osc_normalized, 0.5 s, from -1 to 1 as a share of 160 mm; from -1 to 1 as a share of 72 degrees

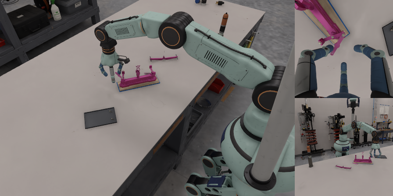R 661 68 86, 0 0 -100, 20 98 0, 60, tips 0 -38 146, 33 19 146, -33 19 146. Base. Camera -14 649 836, 42 -54 -73, -79 -61 -1

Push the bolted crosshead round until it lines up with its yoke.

[0.000, 0.000, 0.000, 0.000, 0.000, 0.000, 0.21, 0.000, 0.009, 0.006, 0.000, 0.000, 0.000, 0.000, 0.000, 0.000, 0.000, 0.000, 0.000]
